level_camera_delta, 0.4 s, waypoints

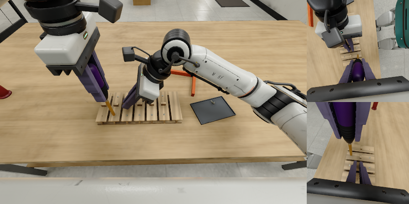R -95 368 254, -56 83 -1, -1 0 100, 11. L -140 261 218, 0 100 0, 0 0 -100, 31. Base. Camera 425, 0 82 58, 100 0 0

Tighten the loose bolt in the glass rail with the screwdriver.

R500502500500500500500 L500507500500500500469 B500500500
